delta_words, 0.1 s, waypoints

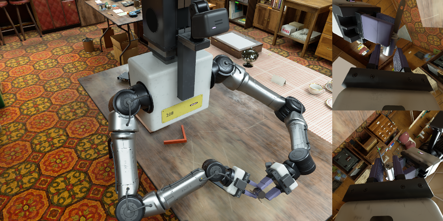R 307 840 584, 88 42 -22, 46 -66 60, 26. L 333 806 557, -81 39 -44, 58 67 -47, 35. Base. Camera 1083, -1 62 79, 100 2 0

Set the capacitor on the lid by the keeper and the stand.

R left 1 tipaway 0 close 26 L left 6 down 4 near 4 tipright 1 B500500500
